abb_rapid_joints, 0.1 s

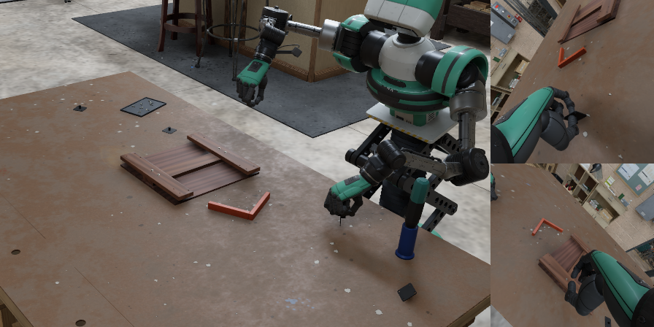R joints 118 57 -90 107 78 -68 40, 588 -171 936, -1 1 -100, 97 25 0, 0, tips 18 36 106, 19 58 108, 6 43 74, -10 40 66, -21 39 59. L joints 55 35 -19 84 55 -78 -29, 651 264 783, 6 7 -100, -76 66 0, 0, tips 18 -41 105, 22 -53 107, 7 -45 63, -10 -43 56, -22 -42 51. Torso joints 139. Base. Camera 1842 1188 1714, -59 -66 -47, -76 65 5
T_ROB_R: MoveAbsJ [118.0,56.9,-90.0,107.5,77.6,-68.1,39.9], vmax, fine, tool0;
T_ROB_R: g_MoveTo 0.0;
T_ROB_R: Set_thumb [17.5,36.5,106.3];
T_ROB_R: Set_index [18.6,57.9,107.6];
T_ROB_R: Set_middle [5.9,43.5,74.3];
T_ROB_R: Set_ring [-9.7,40.2,65.7];
T_ROB_R: Set_little [-21.1,39.0,59.3];
T_ROB_L: MoveAbsJ [54.7,34.7,-18.6,84.3,55.5,-78.2,-28.7], vmax, fine, tool0;
T_ROB_L: g_MoveTo 0.0;
T_ROB_L: Set_thumb [18.2,-40.8,104.9];
T_ROB_L: Set_index [22.3,-52.9,106.9];
T_ROB_L: Set_middle [6.6,-44.5,63.5];
T_ROB_L: Set_ring [-10.0,-43.1,56.4];
T_ROB_L: Set_little [-21.7,-41.8,51.5];
Set_torso [138.5];
Set_base [0.0,0.0,0.0];

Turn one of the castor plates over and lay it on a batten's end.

T_ROB_R: Set_thumb [17.6,36.5,106.3];
T_ROB_R: Set_index [18.1,56.9,107.4];
T_ROB_R: Set_middle [5.8,43.7,74.5];
T_ROB_R: Set_ring [-9.8,40.2,65.7];
T_ROB_R: Set_little [-21.0,39.2,59.0];
T_ROB_L: Set_thumb [18.9,-48.1,100.9];
T_ROB_L: Set_index [21.0,-45.8,102.5];
T_ROB_L: Set_middle [6.6,-45.5,62.5];
T_ROB_L: Set_ring [-10.0,-43.0,56.6];
T_ROB_L: Set_little [-21.4,-42.2,51.1];
Set_base [-0.1,0.1,0.0];
